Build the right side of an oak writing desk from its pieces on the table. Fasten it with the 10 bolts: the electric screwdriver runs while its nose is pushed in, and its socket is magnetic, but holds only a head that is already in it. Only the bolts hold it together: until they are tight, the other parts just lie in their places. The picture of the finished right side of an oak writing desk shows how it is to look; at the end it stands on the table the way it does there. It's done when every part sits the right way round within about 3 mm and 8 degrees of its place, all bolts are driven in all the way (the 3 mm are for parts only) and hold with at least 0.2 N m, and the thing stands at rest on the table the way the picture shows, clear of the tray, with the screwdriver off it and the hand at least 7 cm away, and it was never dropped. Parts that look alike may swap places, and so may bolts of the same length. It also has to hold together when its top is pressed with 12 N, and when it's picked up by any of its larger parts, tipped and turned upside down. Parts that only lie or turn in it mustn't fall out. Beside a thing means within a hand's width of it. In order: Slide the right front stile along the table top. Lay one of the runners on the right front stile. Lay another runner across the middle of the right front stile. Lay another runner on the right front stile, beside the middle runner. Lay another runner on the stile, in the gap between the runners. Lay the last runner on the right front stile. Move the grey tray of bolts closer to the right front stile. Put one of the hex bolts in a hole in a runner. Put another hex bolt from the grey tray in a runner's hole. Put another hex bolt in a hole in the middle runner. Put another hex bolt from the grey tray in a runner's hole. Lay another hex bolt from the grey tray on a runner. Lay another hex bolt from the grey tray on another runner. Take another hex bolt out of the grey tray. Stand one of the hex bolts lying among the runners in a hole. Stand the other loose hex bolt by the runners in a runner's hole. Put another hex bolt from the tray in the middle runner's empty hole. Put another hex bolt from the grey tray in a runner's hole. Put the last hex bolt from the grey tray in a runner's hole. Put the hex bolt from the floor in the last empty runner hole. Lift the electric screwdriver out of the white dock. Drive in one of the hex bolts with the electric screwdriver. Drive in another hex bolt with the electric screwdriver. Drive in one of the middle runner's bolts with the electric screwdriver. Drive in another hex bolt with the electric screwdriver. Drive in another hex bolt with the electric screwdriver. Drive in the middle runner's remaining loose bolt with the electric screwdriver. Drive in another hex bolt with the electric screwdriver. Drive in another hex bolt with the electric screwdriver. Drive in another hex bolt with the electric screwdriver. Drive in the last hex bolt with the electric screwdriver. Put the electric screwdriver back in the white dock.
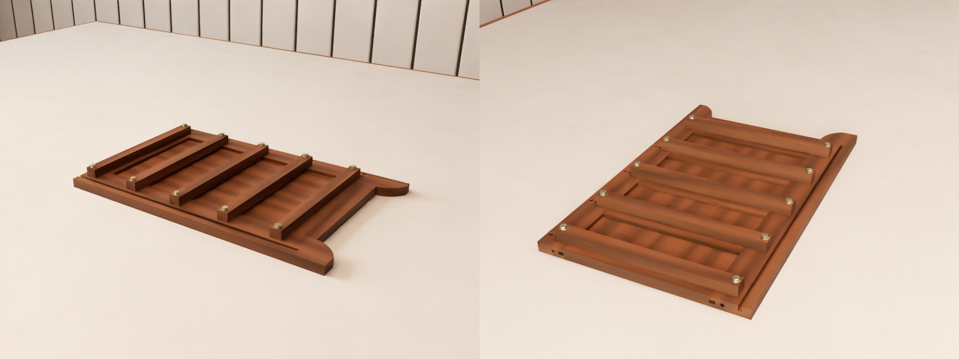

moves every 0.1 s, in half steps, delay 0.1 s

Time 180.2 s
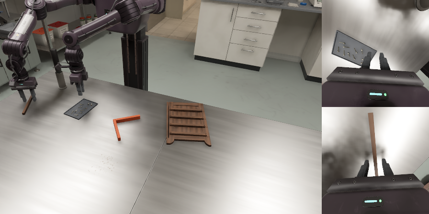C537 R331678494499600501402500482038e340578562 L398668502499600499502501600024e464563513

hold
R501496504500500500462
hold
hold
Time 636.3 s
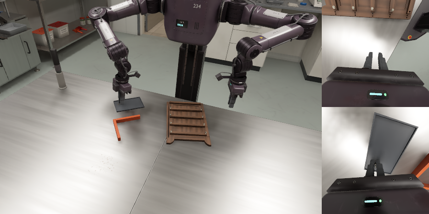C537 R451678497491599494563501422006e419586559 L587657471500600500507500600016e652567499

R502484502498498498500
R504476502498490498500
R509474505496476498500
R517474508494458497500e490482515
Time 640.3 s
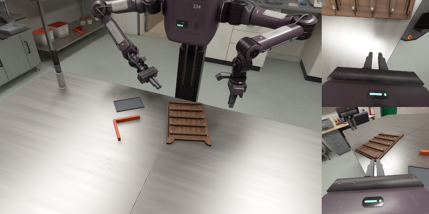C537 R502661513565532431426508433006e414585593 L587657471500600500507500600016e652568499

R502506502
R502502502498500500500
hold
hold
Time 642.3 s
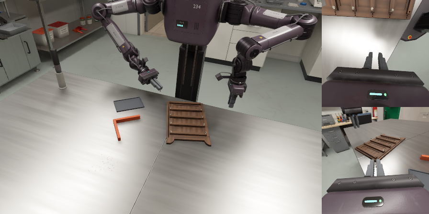C537 R504663513566530431428501431006e415587591 L587657471500600500507500600016e652568499

R536508466
R539506465500500502500
R537508464
R534508466
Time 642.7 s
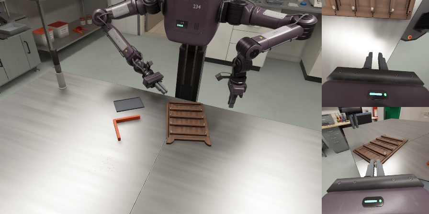C537 R511665505566530431428500431006e416594583 L587657471500600500507500600016e652568499

R530508473
R518508482
R509508491
R502508498
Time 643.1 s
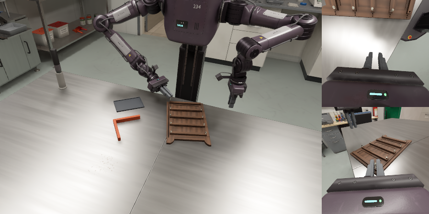C537 R517667499566531431428500431006e419599576 L587657471500600500507500600016e652568499

R500508502
R500508502
R500506500
R500508500
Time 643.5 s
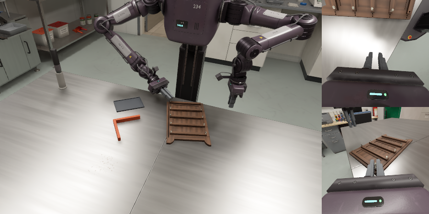C537 R518668498566530431428500431006e420601575 L587657471500600500507500600016e652568499

hold
hold
hold
hold
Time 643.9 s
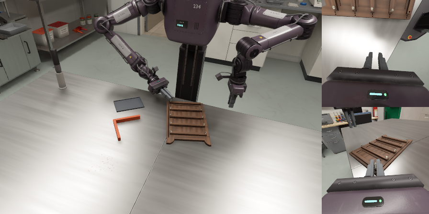C537 R518668498566529431428500431006e420601575 L587657471500600500507500600016e651568499

hold
hold
hold
hold
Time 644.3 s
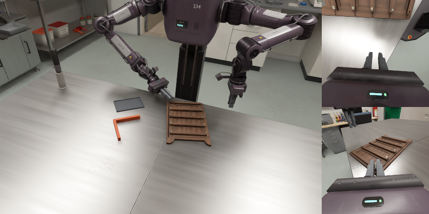C537 R518668498566529431428500431006e420601575 L587657471500600500507500600016e651568499

hold
hold
hold
hold
hold
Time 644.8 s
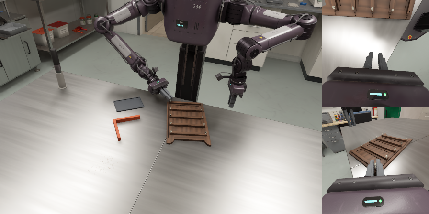C537 R517670498566531431428500431006e420601575 L587657471500600500507500600016e651568499

hold
hold
hold
R500502502
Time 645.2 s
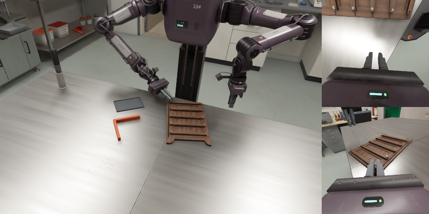C537 R518669498566531431428500431006e420601575 L587657471500600500507500600016e652568499

R500504502500500500515
R500502502500500500510
hold
R500500502
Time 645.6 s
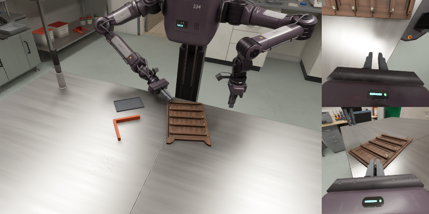C537 R518670498566531431428500431006e420601574 L587657471500600500507500600016e652568499

hold
hold
hold
hold
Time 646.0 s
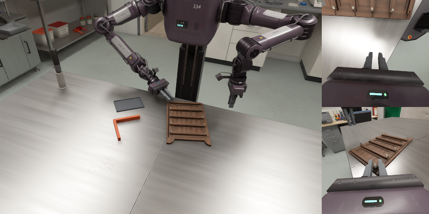C537 R518670498566531431428500431016e420602574 L587657471500600500507500600016e652568499

hold
hold
hold
hold
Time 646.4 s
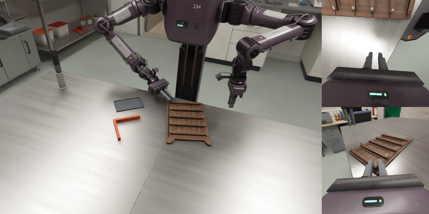C537 R518670498566531431428500431016e420602574 L587657471500600500507500600016e652568499

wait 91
R498496504
R493490507
R491480509e491480505
R486470512502500498500
R474464513512504498500
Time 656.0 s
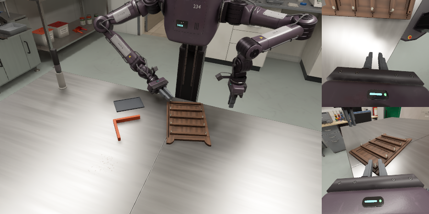C537 R516668499566531431428500431016e419599576 L587657471500600500507500600016e652568499

R462466517525508497500
R441470519537514497500
R423478521551520496500
R410486523561526495500
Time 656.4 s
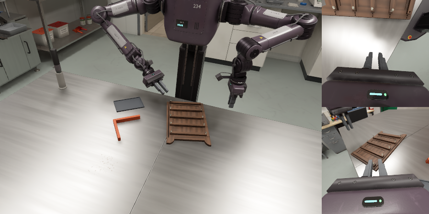C537 R507661502562541433424513437016e415588585 L587657471500600500507500600016e652568499

R404492524565532496500
R402492526567538498500
R402490526564542500500
R402490526562546504500
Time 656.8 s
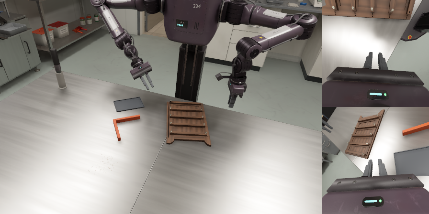C537 R487658508549569447413539470016e414574599 L587657471500600500507500600016e651568499

R400490526560550507500
R398488530557554511500
R397486532553556515500
R397486532548556518500
